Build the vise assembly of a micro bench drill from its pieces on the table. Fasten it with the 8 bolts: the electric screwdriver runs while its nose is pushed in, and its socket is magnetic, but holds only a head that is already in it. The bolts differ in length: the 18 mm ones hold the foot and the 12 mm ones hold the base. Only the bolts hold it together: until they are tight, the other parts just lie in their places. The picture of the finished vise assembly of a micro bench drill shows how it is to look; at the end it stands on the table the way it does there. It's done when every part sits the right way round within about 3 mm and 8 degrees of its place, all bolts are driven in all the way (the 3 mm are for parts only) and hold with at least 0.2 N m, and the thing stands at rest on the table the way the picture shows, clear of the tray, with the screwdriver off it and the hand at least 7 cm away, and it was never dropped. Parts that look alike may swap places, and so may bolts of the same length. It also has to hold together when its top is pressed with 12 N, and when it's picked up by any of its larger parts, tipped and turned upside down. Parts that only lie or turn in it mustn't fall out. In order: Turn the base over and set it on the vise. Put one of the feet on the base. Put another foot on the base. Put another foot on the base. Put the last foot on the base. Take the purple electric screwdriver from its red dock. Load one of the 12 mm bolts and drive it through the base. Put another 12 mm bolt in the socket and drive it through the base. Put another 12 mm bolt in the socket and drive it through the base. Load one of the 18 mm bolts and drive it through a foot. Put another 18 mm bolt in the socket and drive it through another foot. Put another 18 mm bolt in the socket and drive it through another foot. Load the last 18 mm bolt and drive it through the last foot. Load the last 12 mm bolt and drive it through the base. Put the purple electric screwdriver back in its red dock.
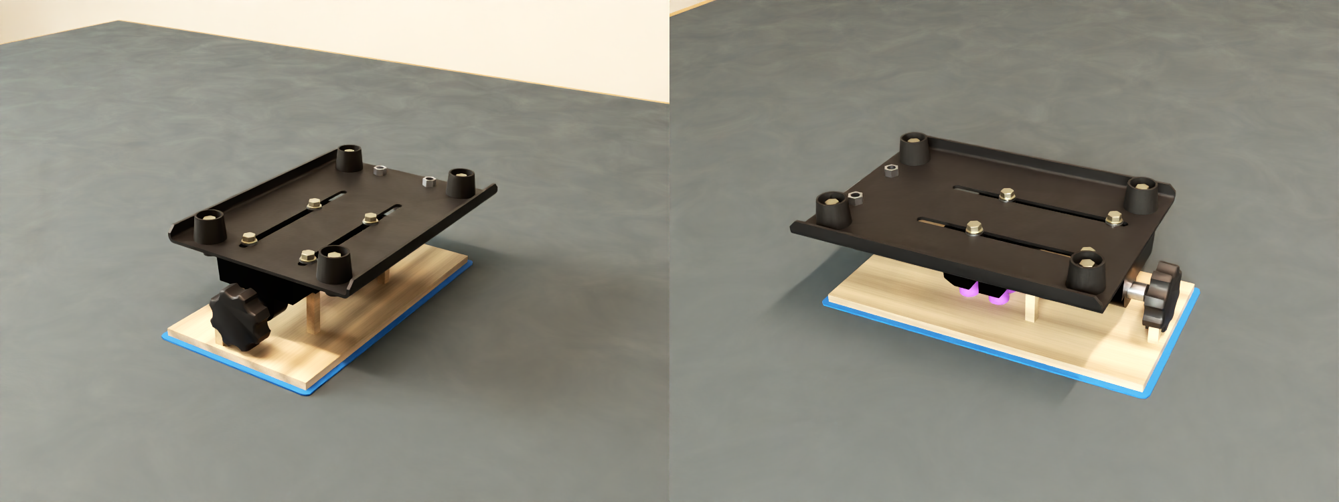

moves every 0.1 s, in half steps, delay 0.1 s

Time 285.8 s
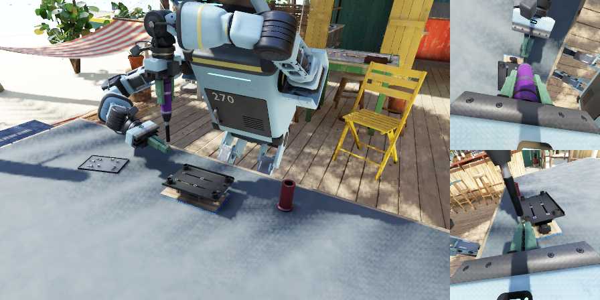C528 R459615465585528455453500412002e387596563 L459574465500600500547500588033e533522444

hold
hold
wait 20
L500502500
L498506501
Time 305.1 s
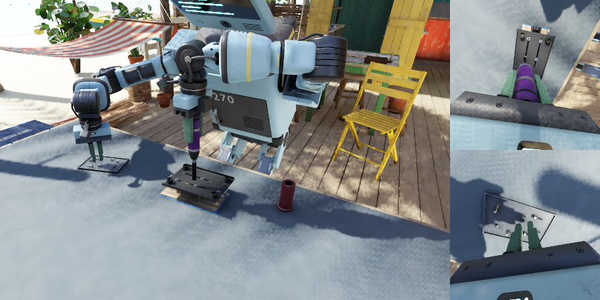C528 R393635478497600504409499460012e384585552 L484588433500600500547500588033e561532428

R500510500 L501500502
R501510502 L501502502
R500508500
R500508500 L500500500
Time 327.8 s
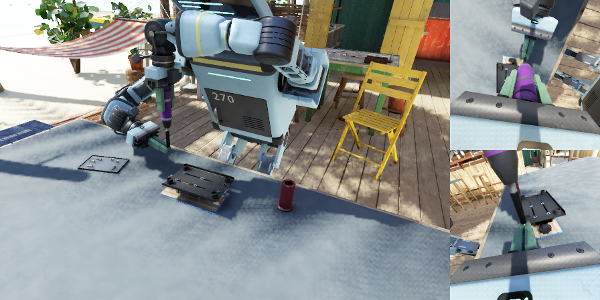C528 R459615465585529455453500412002e395609564 L459579465500600500547500588033e533525442

hold
hold
hold
hold
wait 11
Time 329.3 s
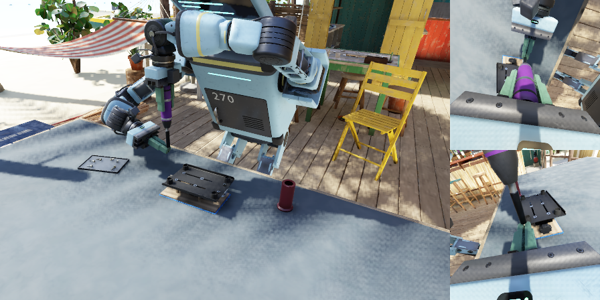C528 R459615465585529455453500412002e395609564 L459579465500600500547500588033e533525442

hold
hold
hold
hold
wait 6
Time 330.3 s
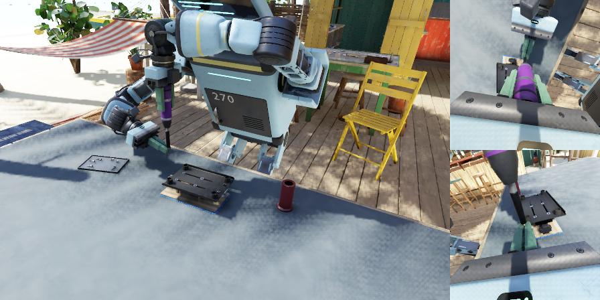C528 R459615465585529455453500412002e395609564 L459579465500600500547500588033e533525442

hold
hold
hold
hold
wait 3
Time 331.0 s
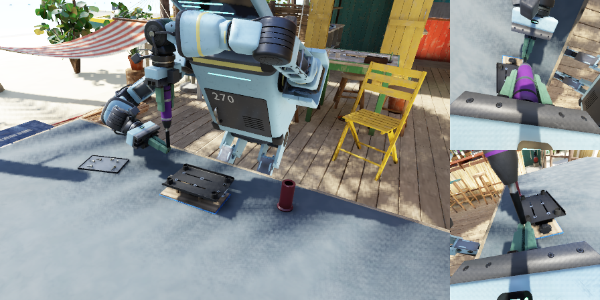C528 R459615465585529455453500412002e395609564 L459579465500600500547500588033e533525442

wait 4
R501498502500500500515
R501498502500500500508
L499500503
hold
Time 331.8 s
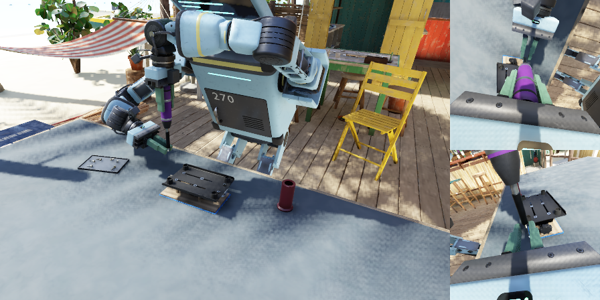C528 R459615465584529455453500412013e395609564 L459580465500600500547500588033e533525442

R500502500 L500494500
hold
L500494500
hold
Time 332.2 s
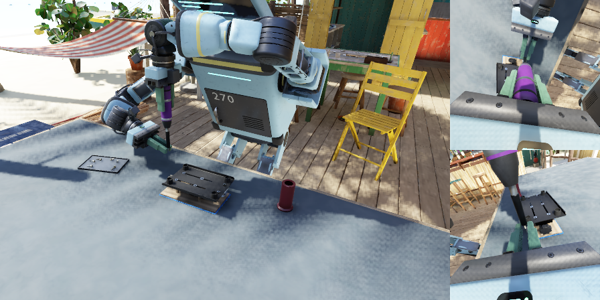C528 R459615465585529455453500412012e395609564 L459579465500600500547500588033e533525442

L505494497
L523492488
R495500503498500501500 L540490470e544492480
R477500512495498503500 L550498447
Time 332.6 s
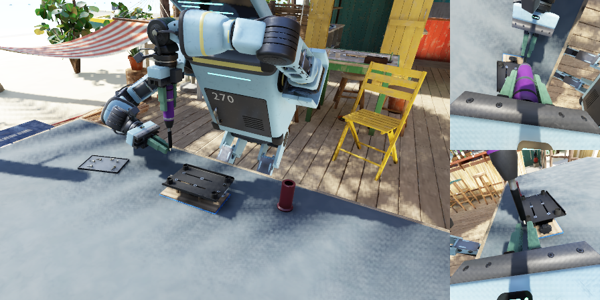C528 R459615465585529455453500412010e395609564 L462578463499600500547500588033e535524441

R465502520486494511500 L553506431
R467506516469486529500 L554510424e564512467
R476508510456478542500 L553512422
R478506507451474545500 L549512424
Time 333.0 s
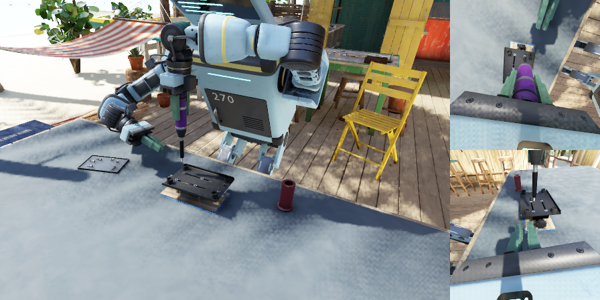C528 R453616469583534456462478410010e394607568 L474580448499600500547500588033e548526434

R479508508449470546500 L546514431e553514479
R479508508449468546500 L537518446
R479508508452466547500 L526522462500500500500
R479508508453464546500 L512526481
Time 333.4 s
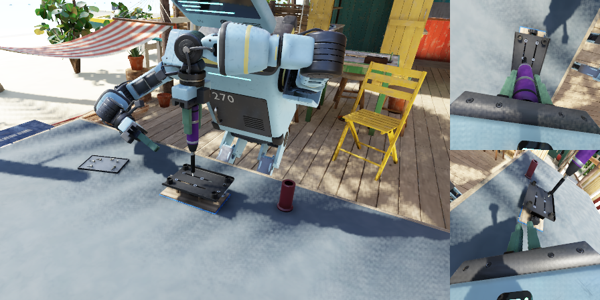C528 R448618470579546459497437422010e393606568 L483584434499600500547500588033e560529429

R478506507452460544500 L504524495
R479508508454458543500 L500514500
R479508508456458542500
R478508509458456543500
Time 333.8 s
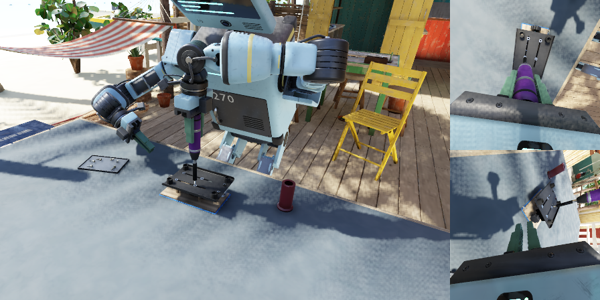C528 R443619472573558464541421455010e392604566 L484589433499600500547500588033e561533427

R478508509458452543500
R479508511459450540500
R478508509461450539500
R478506509463448540500
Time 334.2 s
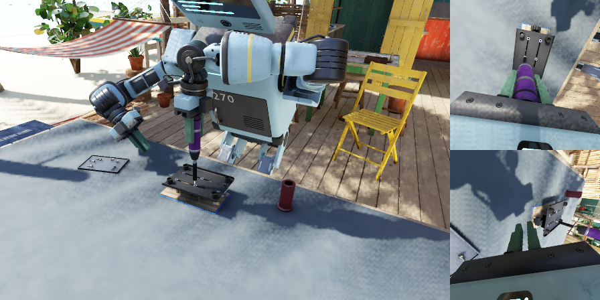C528 R438621474565569469573432500010e391602565 L484588433499600500547500588033e561533427

R478506509465444538500
R478506509466442536500
R479508508467442535500
R478506509469442534500
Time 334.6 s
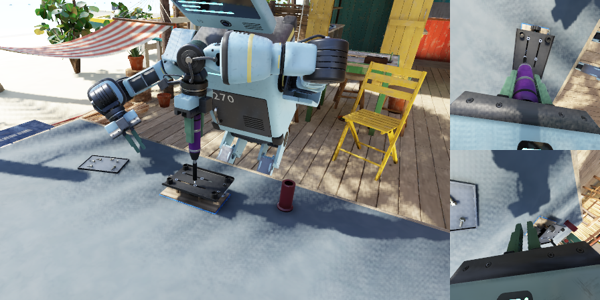C528 R433622476556579474578461548010e390600563 L484588433499600500547500588033e561533427

R476506508469440534500
R476506508472438534500
R478508509475436532500
R478506509477434531500
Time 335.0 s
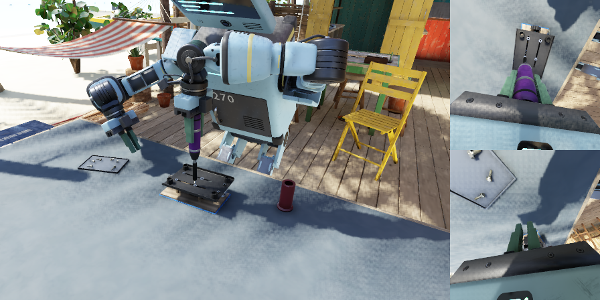C528 R428624478545587480552493585010e389598562 L484588433499600500547500588033e561533427

R476506510479434530500
R476504510480434529500
R479504511484432527500
R478504509485430526500
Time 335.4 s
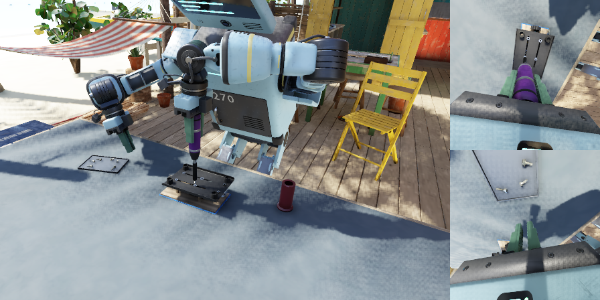C528 R423625480534593486503514599010e388596560 L484588433499600500547500588033e561533427

R476506508487430525500
R476506508488428522500
R478504509492428521503
R476504510494428520500
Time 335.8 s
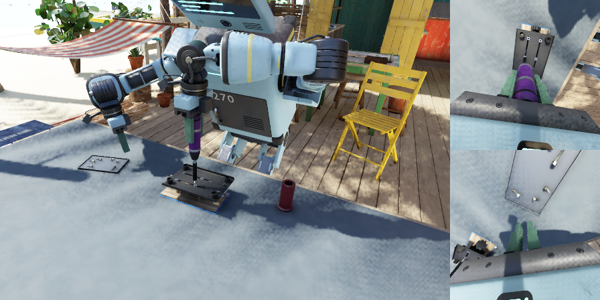C528 R418626482522597492449518584010e387594558 L484588433499600500547500588033e561533427

R475504509496428519496
R476504510497426518500
R478504509499426517500
R479504508502430515500e487470494
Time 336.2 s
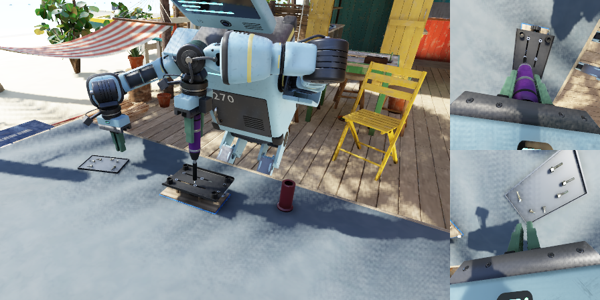C528 R413627484510599499410510543009e386592556 L484588433499600500547500588033e561533427

R479506508504436514500 Le501496502
R482512509504446510500
R489522505503460505500e496486500
R495530503502480503500
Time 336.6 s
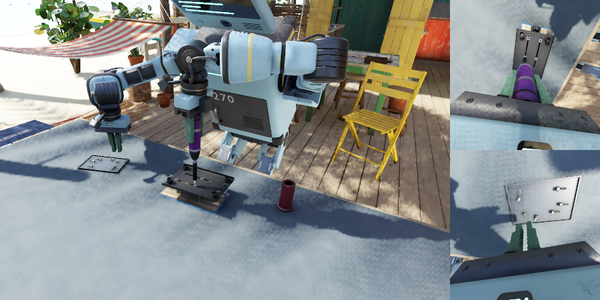C528 R409630486501600504400501500009e384587556 L484588433499600500547500588033e561532427

R498526501e498496504
R501516502
hold
R500500500
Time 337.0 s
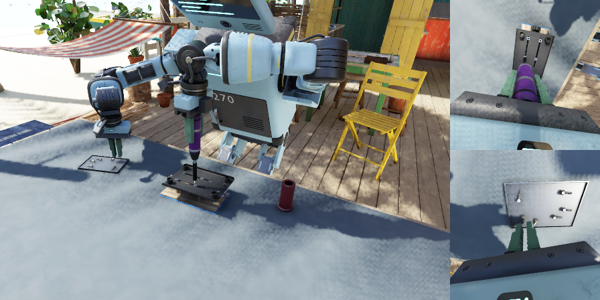C528 R408634486499600505400499494009e384586556 L484588433499600500547500588033e561532427

hold
hold
hold
hold
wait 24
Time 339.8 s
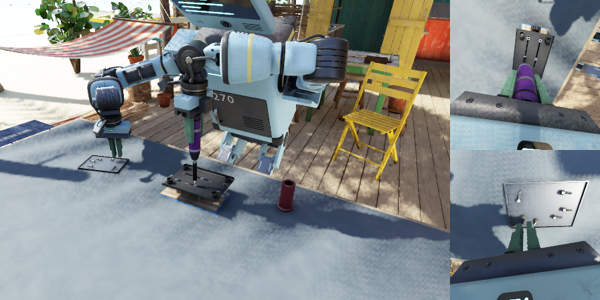C528 R408634486499600505400500495009e384586556 L484588433499600500547500588033e561532427

hold
hold
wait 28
R500502500500496500500
R499506498500490500500
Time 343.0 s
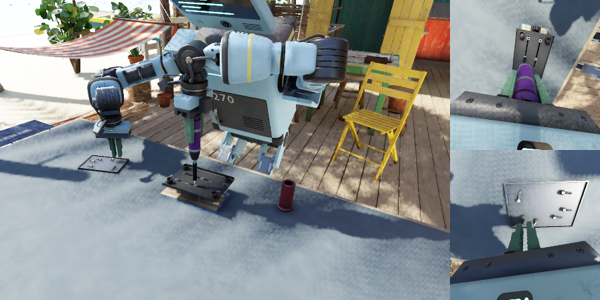C528 R408634486499600505400500494009e384586556 L484588433499600500547500588033e561532427

R499508498500486500500 L500500500
R497510499500486500500
R497510499500486500500 L500502500
R498508501500484500500
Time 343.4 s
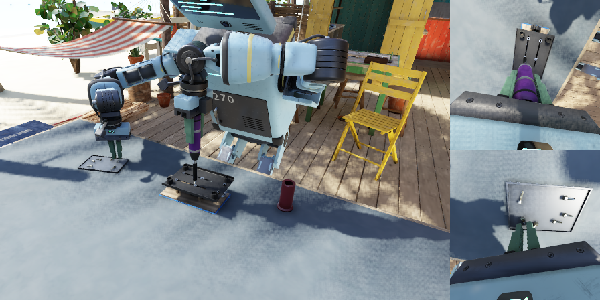C528 R408636486499600505401500484009e384586556 L484589433499600500547500588033e561532427

R500508500500488500500 L500500500
R500508500500494500500
R500508500
R500506500
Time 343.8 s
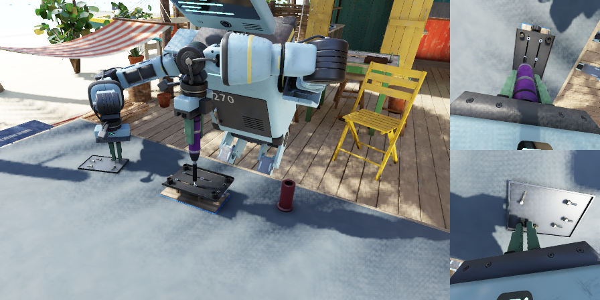C528 R408638486498600505403500477009e384587556 L484589433499600500547500588033e561533427

R500504500 L501498502
R500504500
R500504500
R500504500
